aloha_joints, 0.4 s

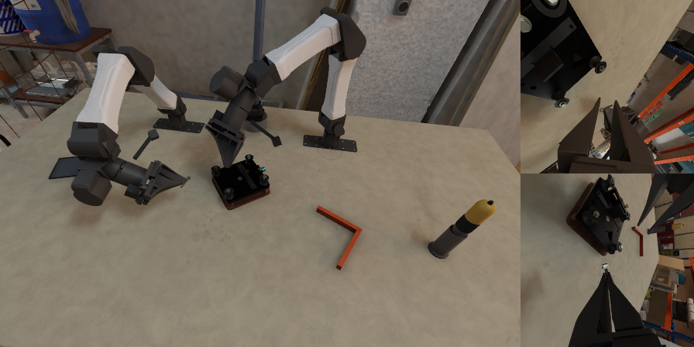R joints 5 38 77 68 33 3, 420 -122 102, -11 83 -54, 6 55 83, 3. L joints 56 5 111 21 109 -48, 366 -3 133, 63 -36 -69, 74 2 67, 21. Camera 841 160 618, -68 -11 -73, -17 99 1
[0.980, 0.083, 1.934, 0.366, 1.897, -0.843, 0.29, 0.093, 0.662, 1.350, 1.195, 0.574, 0.053, 0.05]

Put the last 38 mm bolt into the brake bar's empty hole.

[1.046, 0.075, 2.057, 0.118, 1.980, -1.084, 0.29, 0.144, 0.712, 1.316, 1.195, 0.432, 0.245, 0.00]
